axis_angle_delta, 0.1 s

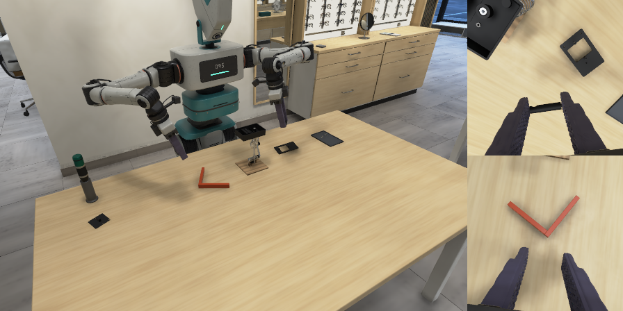R 399 -343 190, 3 33 -94, 100 -8 0, 47. L 467 123 215, 11 22 -97, -65 75 10, 43. Base. Camera 1342 -708 784, -71 46 -53, 56 83 -3

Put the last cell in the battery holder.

right position: 0.0 0.0 0.0
left position: 0.5 -5.0 0.7; rotation: -0.37 -0.05 0.93 16.2; gripper: 4.2
base: 0.0 0.0 0.0
